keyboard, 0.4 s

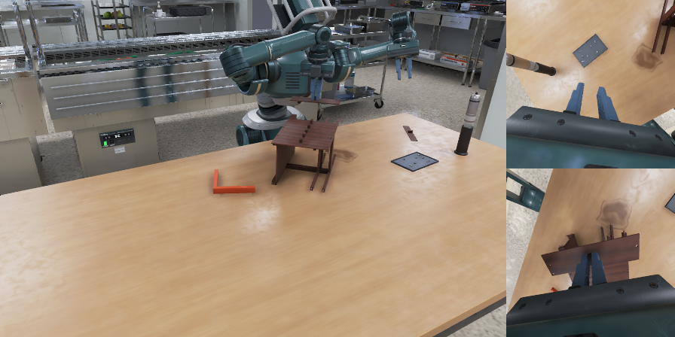R 220 391 1342, 1 100 0, 95 -1 -31, 7. L 569 348 1463, 7 89 -44, -94 21 28, 26. Base. Camera 621, 0 45 89, 100 0 0

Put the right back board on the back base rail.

R> d3 f49 w1 x7
